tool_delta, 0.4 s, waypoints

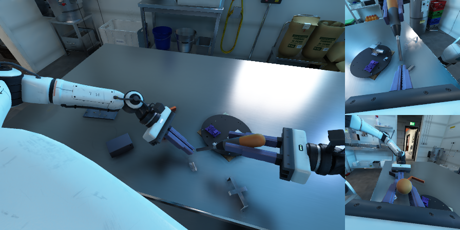R 167 385 252, -87 26 41, 44 7 89, 34. L 61 507 295, 73 62 -30, -39 1 -92, 3. Base. Head 33 47. Camera 1315, 0 74 68, 100 0 0

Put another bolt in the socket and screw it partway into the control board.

R494500514501500500466 L499499500500500500503 B500500500 E499500
